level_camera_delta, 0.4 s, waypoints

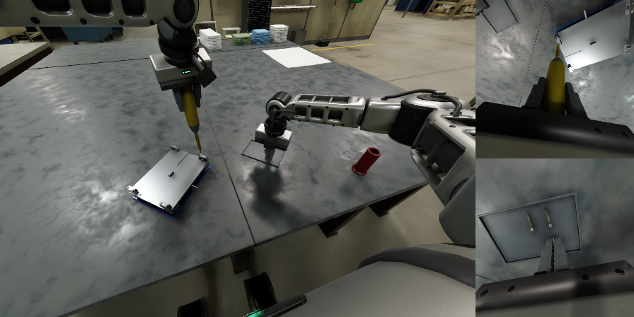R 117 446 427, 0 100 0, 90 0 -44, 2. L -126 216 397, -14 95 26, -88 0 -47, 34. Base. Head -18 47. Camera 461, 0 73 68, 100 0 0

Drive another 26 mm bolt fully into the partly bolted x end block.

R500501500500500500499 L500507500500500500466 B500500500 E500500
